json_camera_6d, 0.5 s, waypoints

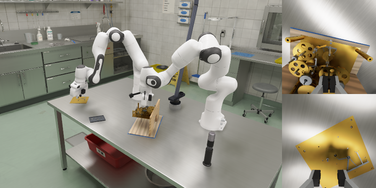R -544 19 2013, -18 87 45, 42 -35 84, 30. L 17 81 1648, -9 93 36, 4 -36 93, 2. Camera 858, 3 -92 -39
{"right": {"position": [-0.544, 0.019, 2.013], "rotation": [-0.887, -0.345, 0.306, 0.423, -0.346, 0.837], "gripper": 0.030}, "left": {"position": [0.017, 0.081, 1.648], "rotation": [-0.995, -0.100, 0.003, 0.039, -0.357, 0.933], "gripper": 0.002}}

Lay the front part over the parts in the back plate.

{"right": {"position": [-0.544, 0.019, 2.013], "rotation": [-0.888, -0.345, 0.306, 0.423, -0.346, 0.837], "gripper": 0.030}, "left": {"position": [0.016, 0.083, 1.649], "rotation": [-0.995, -0.096, 0.004, 0.039, -0.364, 0.931], "gripper": 0.000}}
